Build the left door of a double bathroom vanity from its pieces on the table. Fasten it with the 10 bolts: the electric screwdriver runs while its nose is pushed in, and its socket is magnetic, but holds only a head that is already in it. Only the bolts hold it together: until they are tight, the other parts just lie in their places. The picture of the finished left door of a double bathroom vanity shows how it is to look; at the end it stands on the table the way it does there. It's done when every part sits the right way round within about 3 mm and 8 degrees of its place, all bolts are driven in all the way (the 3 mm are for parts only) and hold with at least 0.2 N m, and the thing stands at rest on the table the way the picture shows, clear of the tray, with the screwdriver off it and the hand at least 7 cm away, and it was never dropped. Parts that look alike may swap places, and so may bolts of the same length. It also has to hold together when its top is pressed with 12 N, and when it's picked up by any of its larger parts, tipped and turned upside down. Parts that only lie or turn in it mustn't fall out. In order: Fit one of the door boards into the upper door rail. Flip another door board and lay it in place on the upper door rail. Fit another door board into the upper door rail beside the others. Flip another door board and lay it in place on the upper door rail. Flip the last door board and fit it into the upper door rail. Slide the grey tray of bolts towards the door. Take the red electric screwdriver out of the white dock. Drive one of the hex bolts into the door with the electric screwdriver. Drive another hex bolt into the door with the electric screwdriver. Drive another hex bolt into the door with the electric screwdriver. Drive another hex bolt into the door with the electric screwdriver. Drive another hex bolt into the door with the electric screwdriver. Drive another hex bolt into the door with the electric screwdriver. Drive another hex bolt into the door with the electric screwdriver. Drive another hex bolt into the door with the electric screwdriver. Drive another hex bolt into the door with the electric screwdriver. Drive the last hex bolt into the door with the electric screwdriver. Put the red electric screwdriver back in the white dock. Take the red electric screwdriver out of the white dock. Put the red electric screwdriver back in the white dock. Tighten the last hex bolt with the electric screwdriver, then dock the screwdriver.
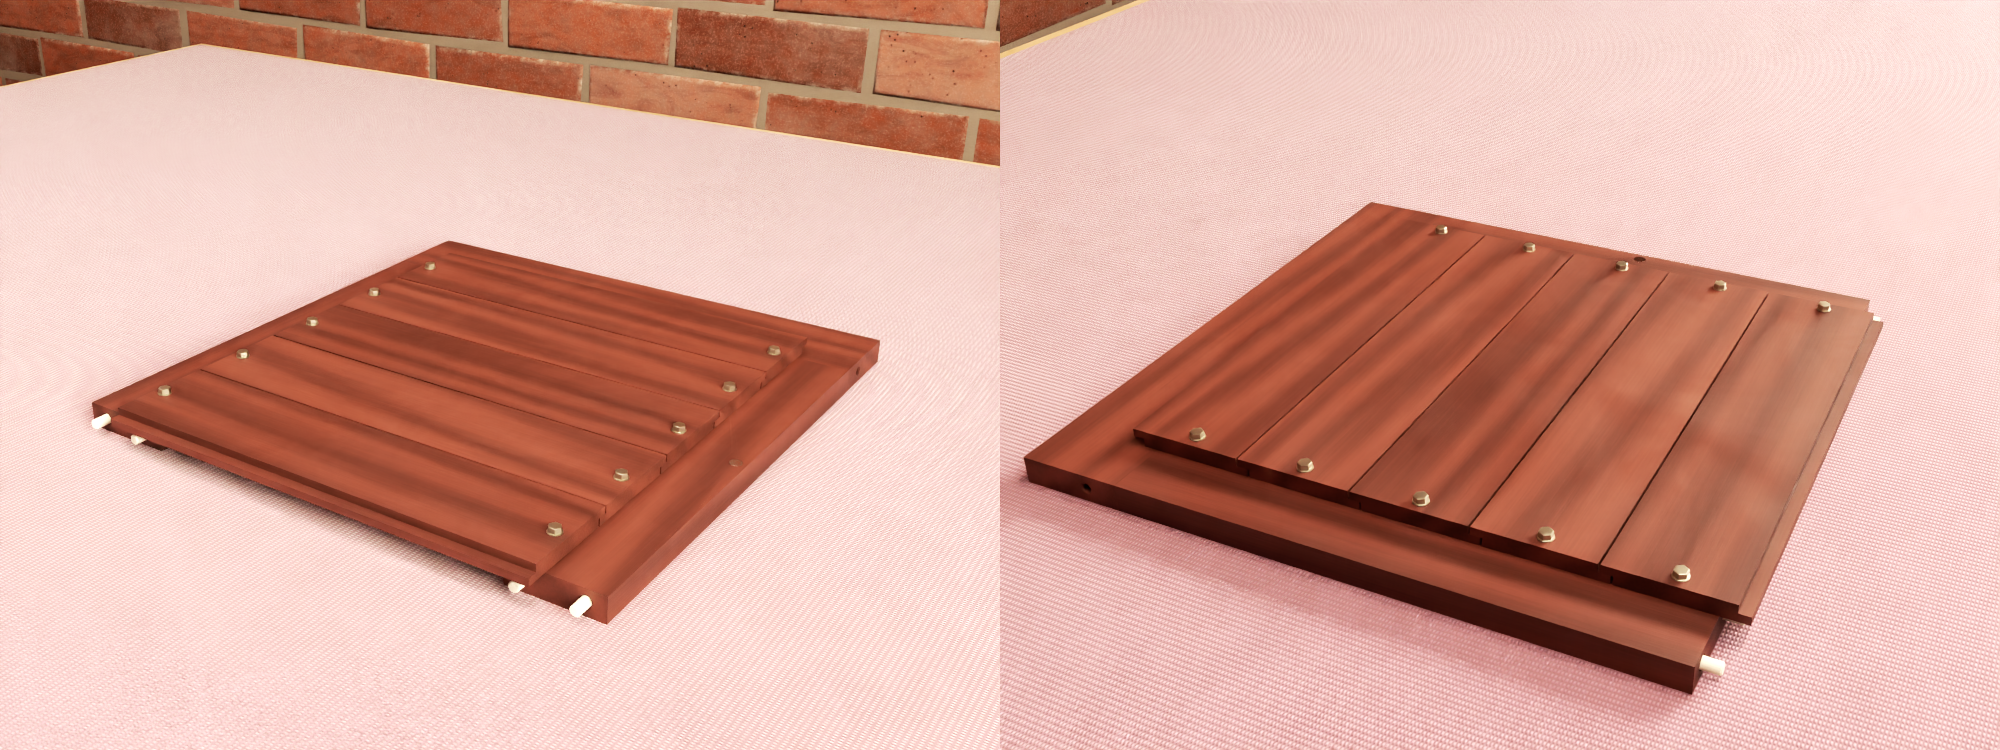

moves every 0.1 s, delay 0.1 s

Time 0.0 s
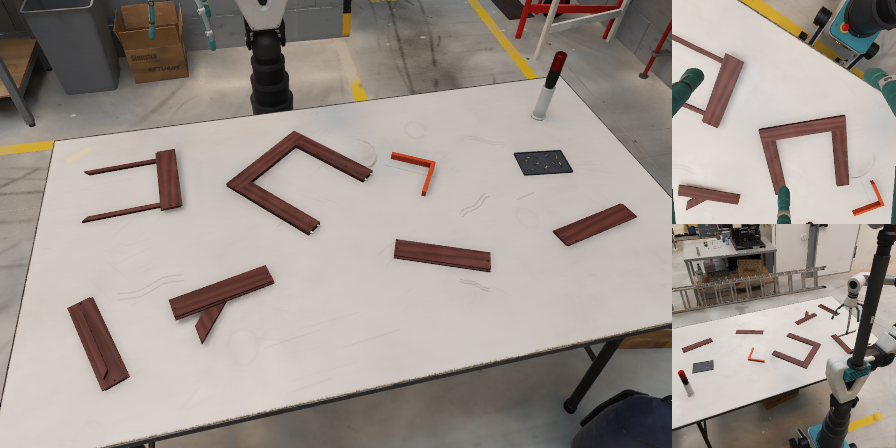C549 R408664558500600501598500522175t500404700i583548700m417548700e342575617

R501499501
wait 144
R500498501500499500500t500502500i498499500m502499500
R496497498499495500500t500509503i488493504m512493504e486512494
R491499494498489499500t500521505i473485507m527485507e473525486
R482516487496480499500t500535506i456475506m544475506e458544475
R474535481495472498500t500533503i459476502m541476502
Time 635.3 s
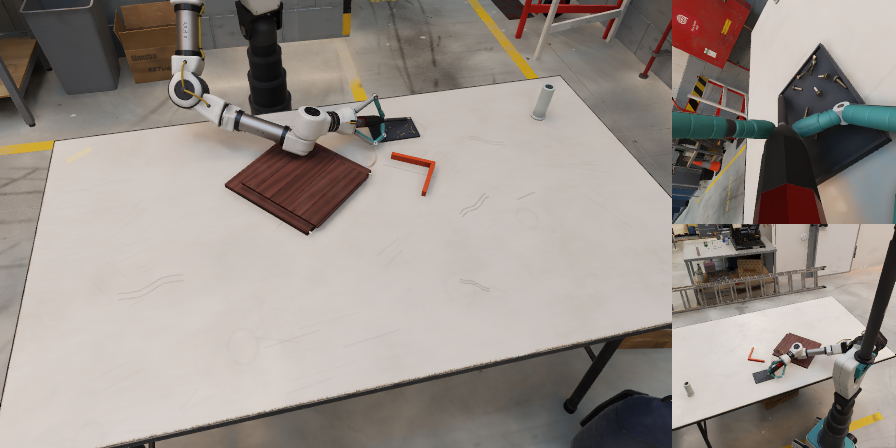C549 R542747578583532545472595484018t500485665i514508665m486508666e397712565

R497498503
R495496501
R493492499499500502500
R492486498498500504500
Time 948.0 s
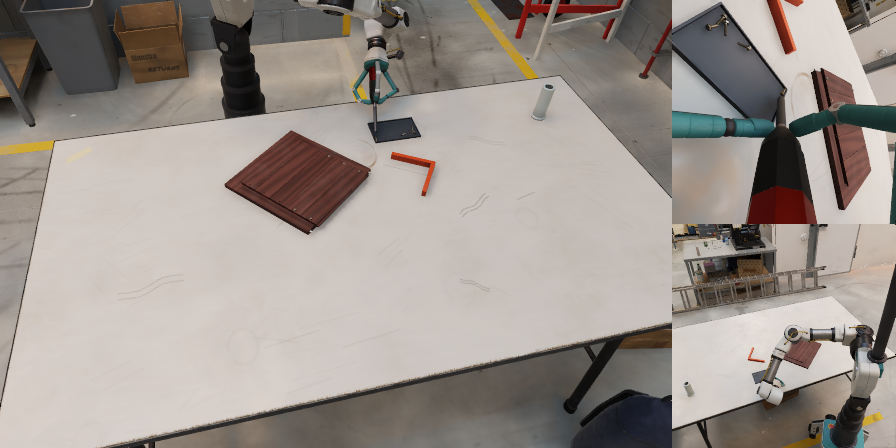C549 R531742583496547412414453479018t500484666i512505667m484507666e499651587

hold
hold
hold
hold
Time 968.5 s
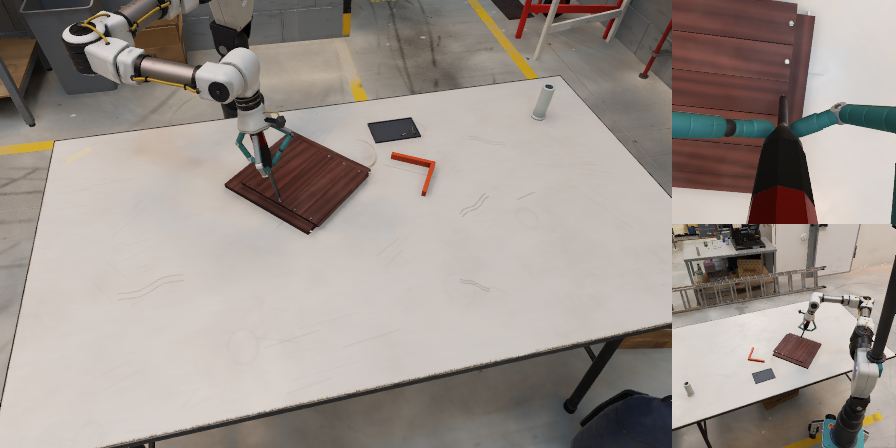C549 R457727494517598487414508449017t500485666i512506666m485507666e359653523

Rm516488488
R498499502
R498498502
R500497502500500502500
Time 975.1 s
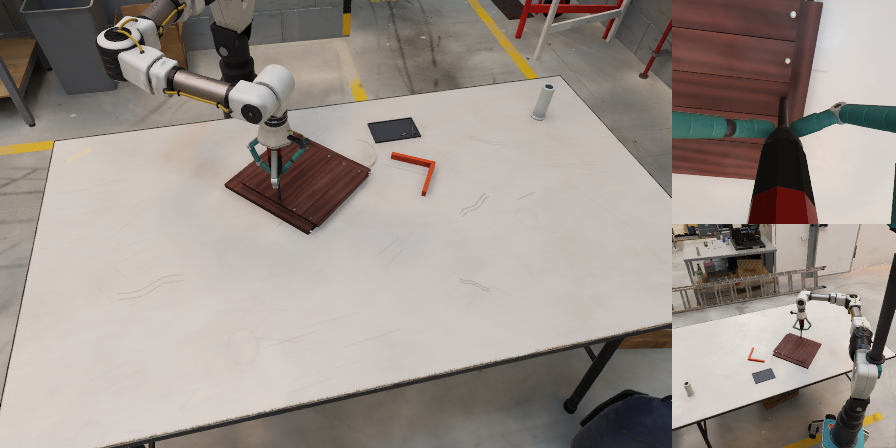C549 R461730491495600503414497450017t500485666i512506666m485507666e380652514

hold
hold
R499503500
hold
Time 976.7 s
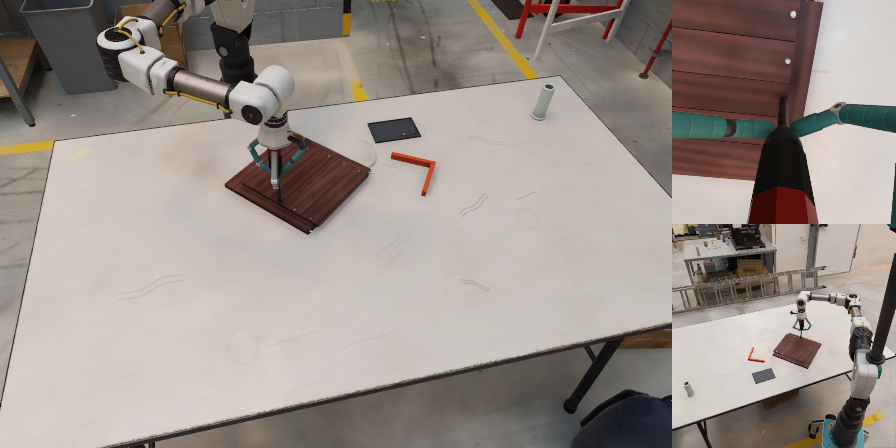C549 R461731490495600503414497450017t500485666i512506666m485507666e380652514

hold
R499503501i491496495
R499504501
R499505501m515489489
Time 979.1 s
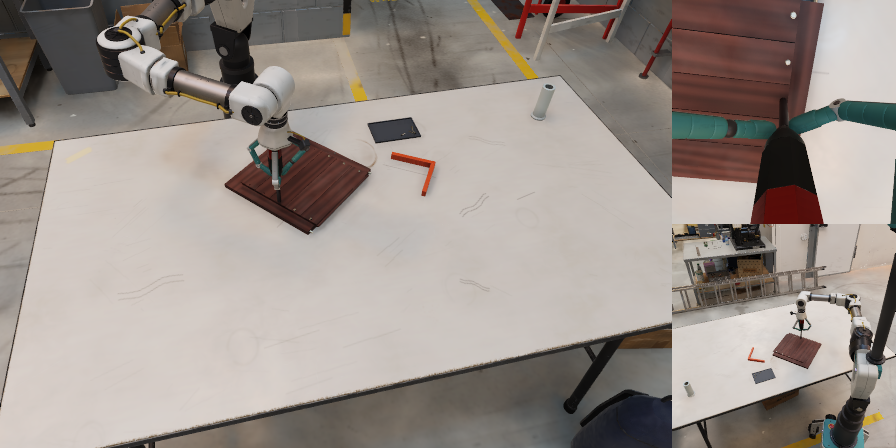C549 R462731490496600503414498450017t500486665i514503666m487510666e381652514

Rm511482489
Ri487504495
Rt500510494
hold
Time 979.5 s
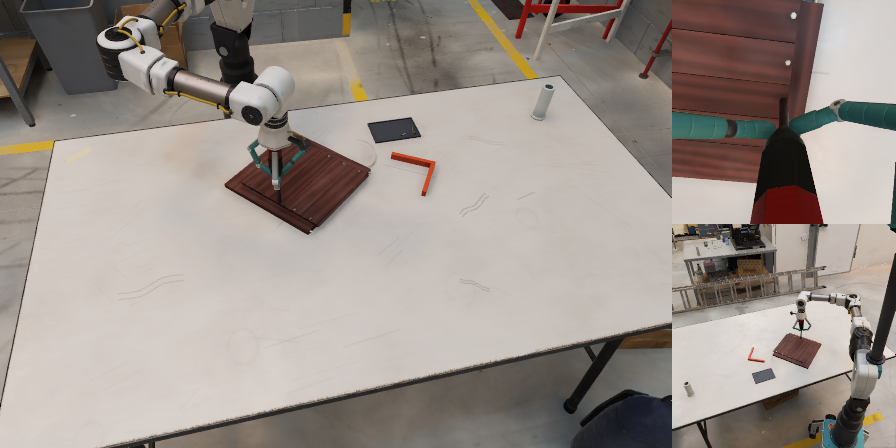C549 R462731490496600502414498450017t500486665i514504666m487510666e381652514

Ri487504495
hold
Ri486504494
hold
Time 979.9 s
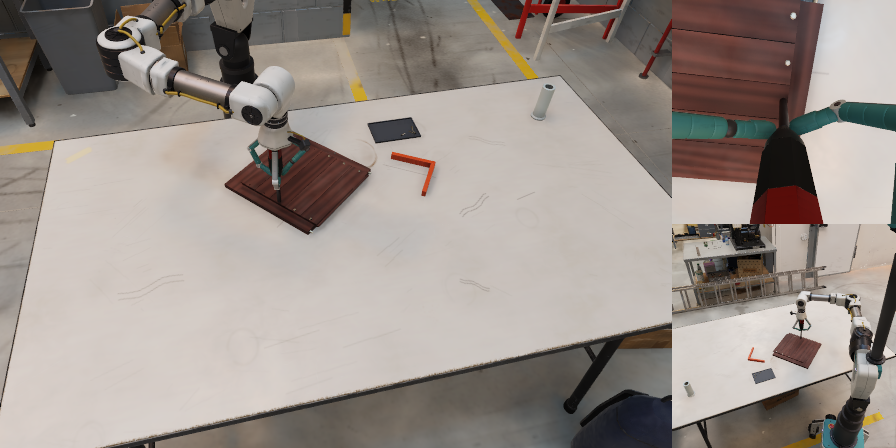C549 R462731490496600502414498450017t500486665i514504666m486509666e381652514

Ri486504494
hold
Ri486504494
hold
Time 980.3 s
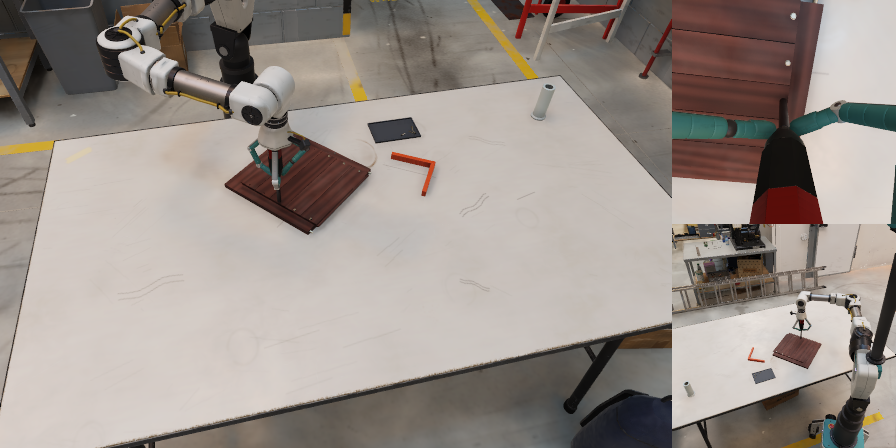C549 R462731490496600502414498450017t500486665i513505666m486509666e380652514

hold
Rt500510495
Ri486505495
hold
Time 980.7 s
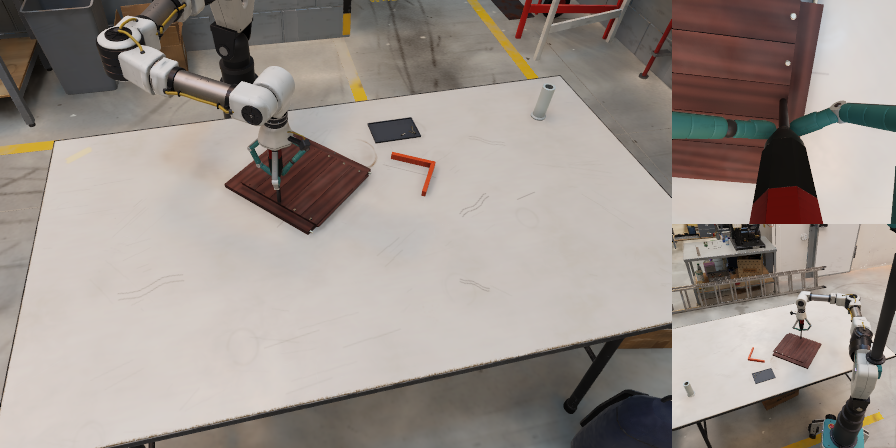C549 R462731490496600502414498450017t500486665i513505666m486509666e380652514

Ri486505494
hold
hold
Ri487503494
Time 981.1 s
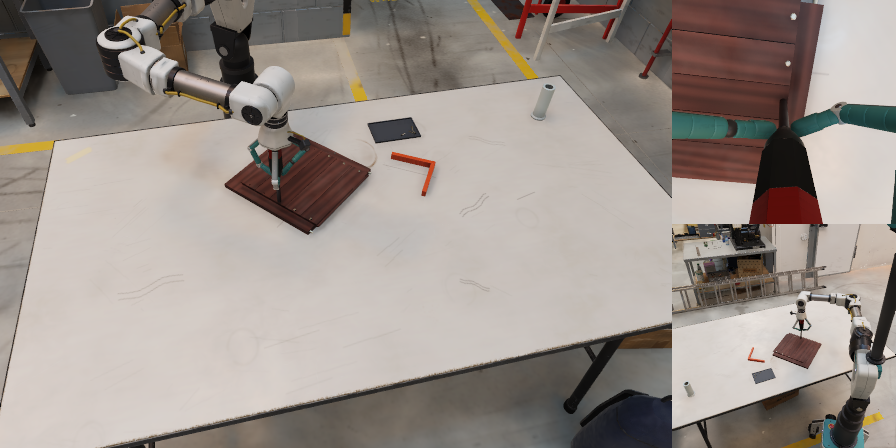C549 R462731490496600502414498450017t500486666i512509666m485508666e380652514

Rt500510494i490498494m514484488
Ri490497495
hold
hold
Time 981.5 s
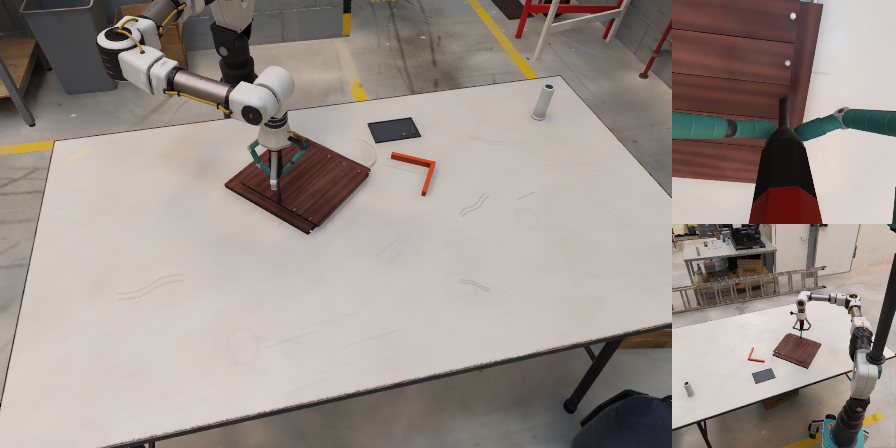C549 R462731490496600502414497450018t500486666i511511667m485508666e380652514

Ri490496494
Ri491496494
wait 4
Rt500511494i491495495
Rm515485488
Ri491495494
hold
Rm514485488
R499504501i491495494
R499500501
R500497503499500502500i491494494
R503495505496500504500t500511493m515485487
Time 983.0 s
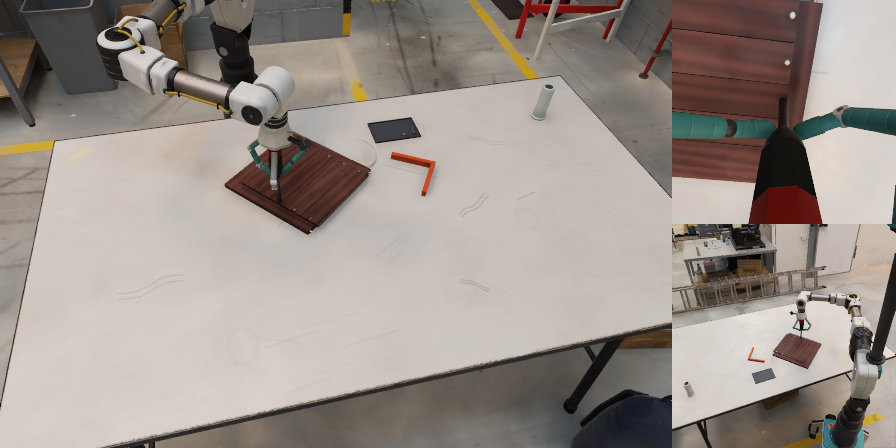C549 R462731490495600502414497450018t500485666i511510667m486508666e381652514

R507495508493500508500
R511498511490500512500t500512493
R513500513487500515500m514486488
R515501514486500517500i491494494
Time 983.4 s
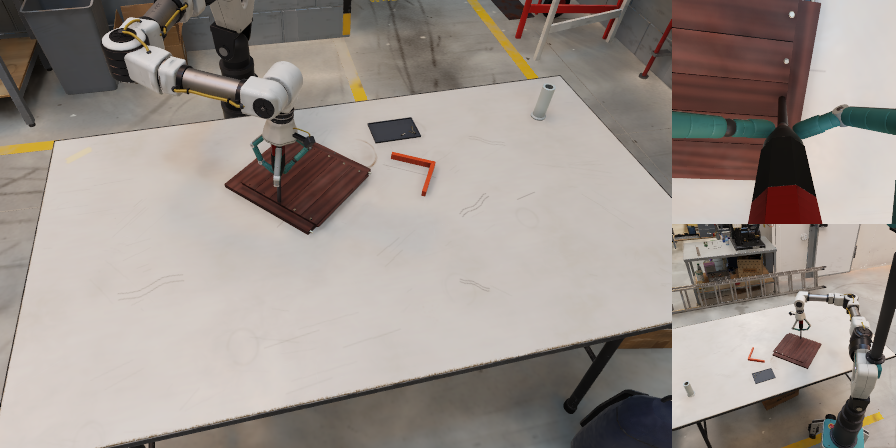C549 R463730491488599497414488450018t500485666i512509667m486508666e385652513

R514502514485500517500
R513502513486500516500m515486487
R511499512488500514500i491494494
R507494509491500510500
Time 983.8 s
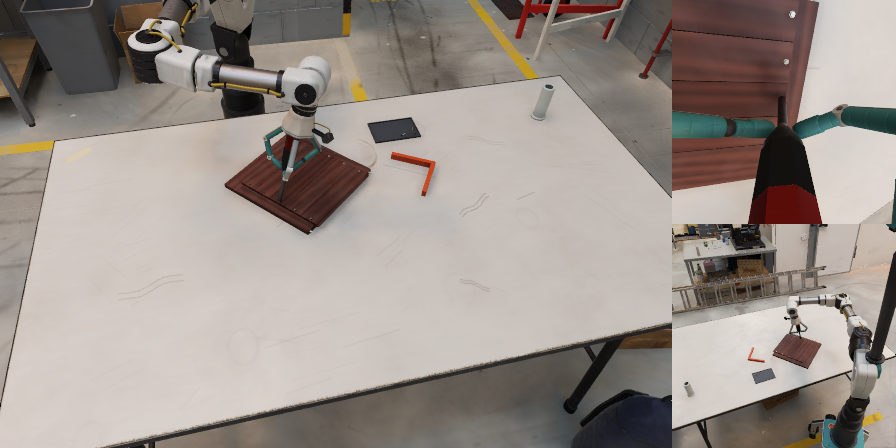C549 R466731494468593481419463454018t500485666i512508667m486508666e403651511

R507489508495498506500t500512493m514486488
R509485510500496502500
R518486517504492500500
R529489527508487499500i491494494e520495502
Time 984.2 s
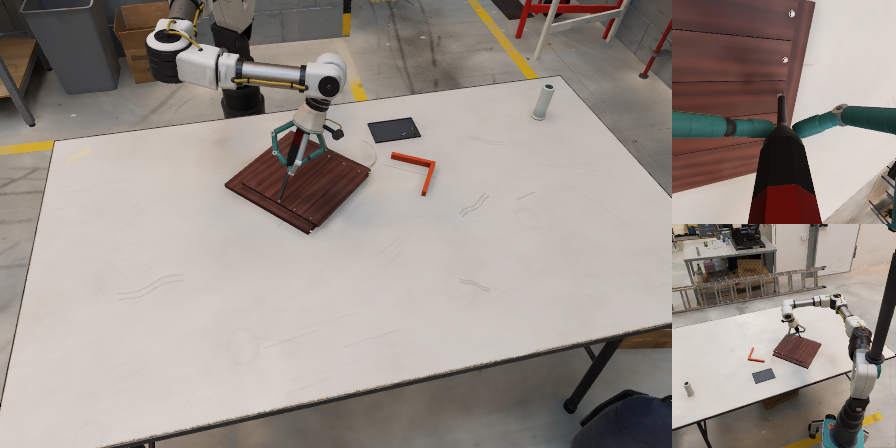C549 R468728496462589475423455455018t500484666i512508667m486507666e408650511

R538491535511482498500
R543492540512480497500i492493494
R545493543512478497500
R546492543512478496500
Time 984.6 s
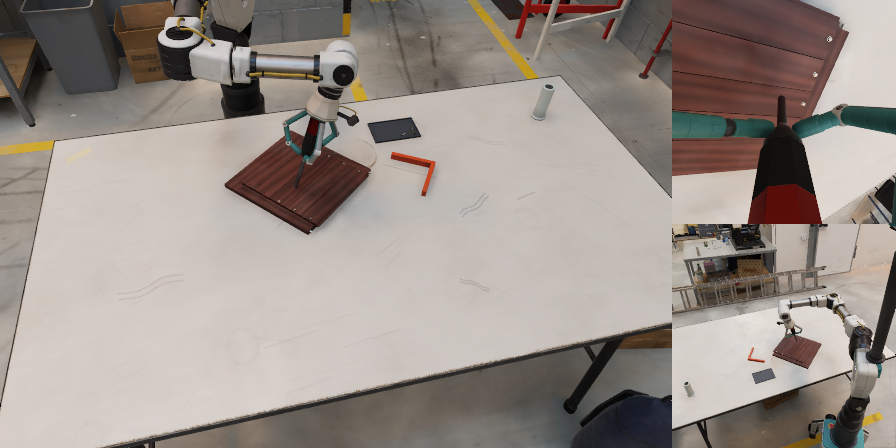C549 R479726505467592478431461439018t500484666i512508667m486507666e415649512

R546493544512477496500
R546493543511477496500e532497507
R545494543511477496500
R546494543510477496500
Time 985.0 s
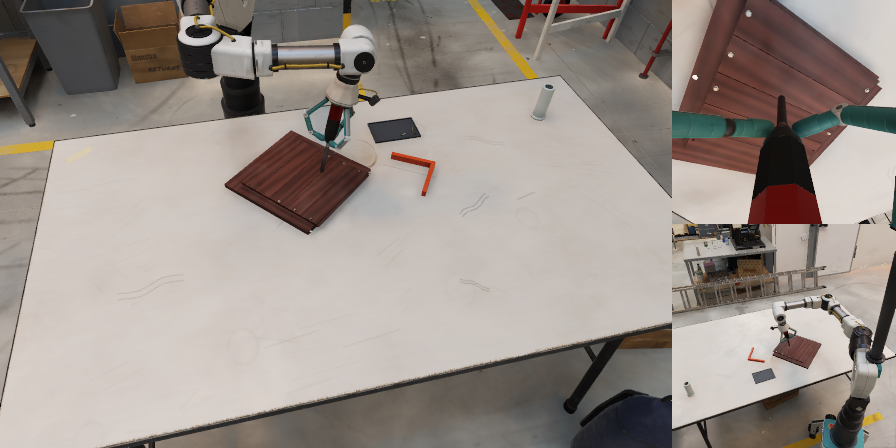C549 R495725518476596483448473419018t500484666i512508667m486507666e426649513

R546494543510477495500
R546495543509477494500i492493494m514487488
R545495543508477494500
R546495544508477494500
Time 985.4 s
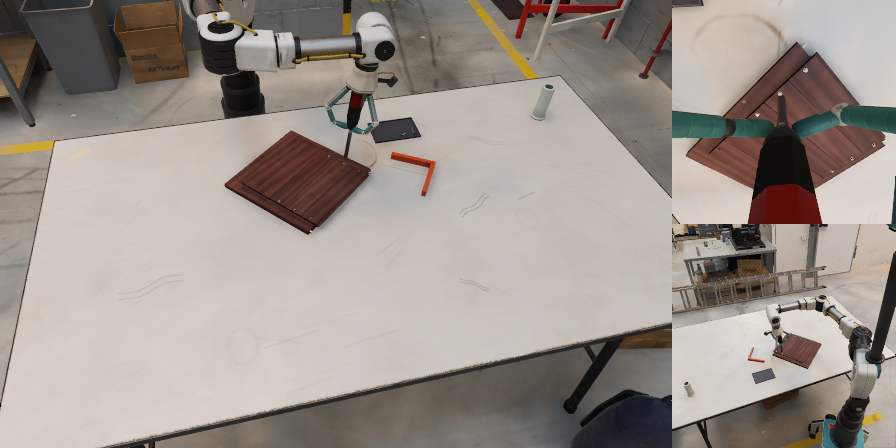C549 R511724531484598489470484406018t500484666i512508667m486507666e438648516

R546495544507477494500
R545495543507476494500
R544496541506477494500i492492493e532501517
R543498540505478495500
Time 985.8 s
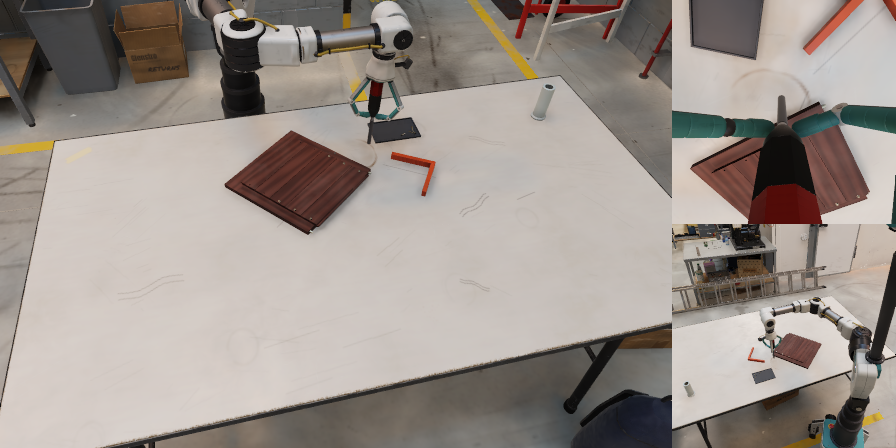C549 R527723545492599493494493400018t500484666i512507667m486507666e449649521

R541502537503480496500
R538505535502482497500
R535507533501484498500m514488489
R532508530500485498500
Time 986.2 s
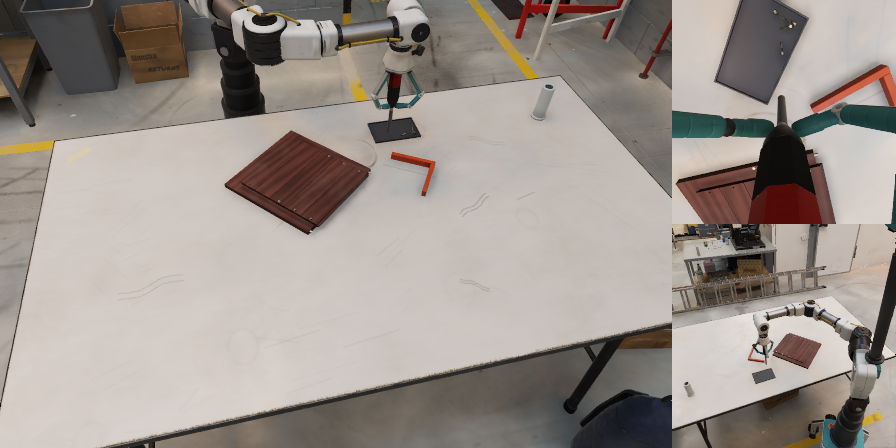C549 R541724556497600497517497402018t500484666i513507667m486507666e460650528

R525506524499489499500
R515503515499493499500
hold
hold
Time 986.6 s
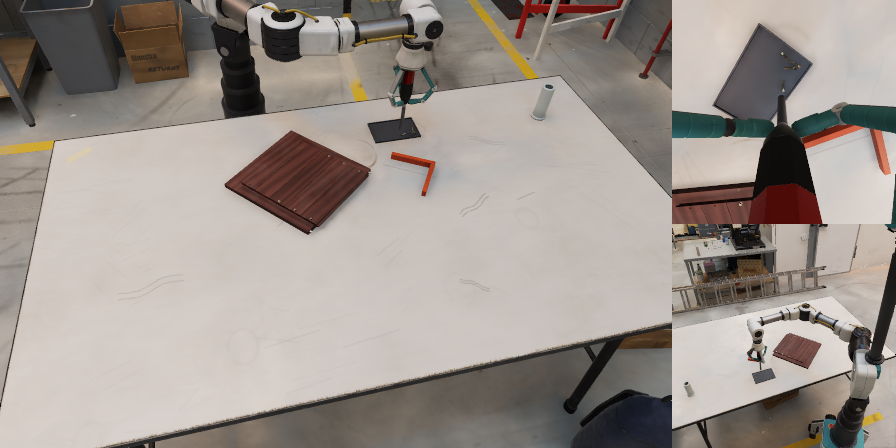C549 R551727564499600496531497405018t500484666i513507667m486507666e469651535

hold
hold
hold
hold
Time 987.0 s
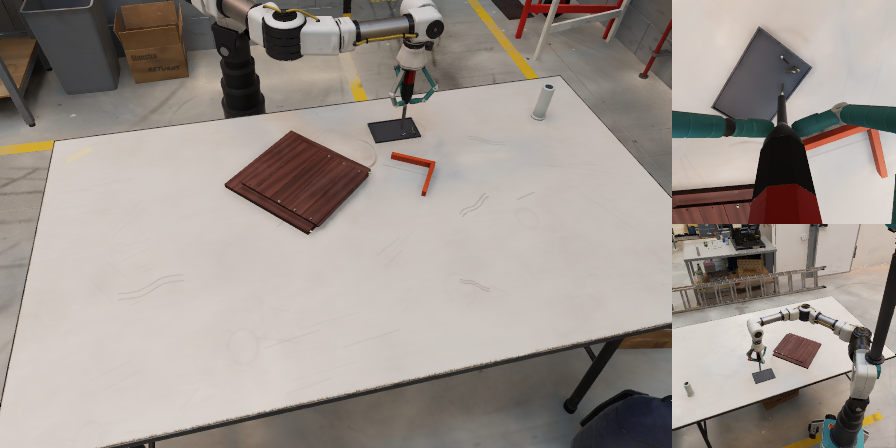C549 R551727564499600496531497405018t500484666i513507667m486507666e469651535

Ri492492493
Rt500513492
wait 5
Ri492491493
hold
hold
hold
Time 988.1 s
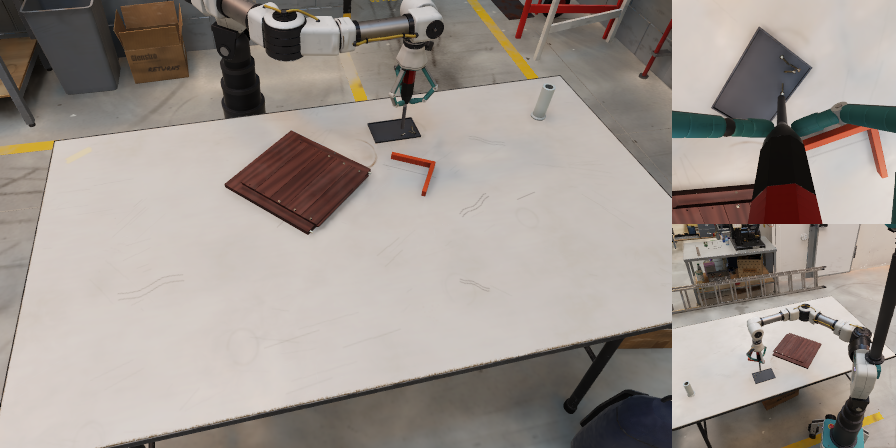C549 R551727564499600496531497405018t500484666i513506667m486507666e469651535

Rt500513493
hold
Ri492492493
Rt500513492
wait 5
Ri493491493m513488489
Rm513488490
hold
hold
hold
hold
R499498502
R500502502
R500508502499500500500
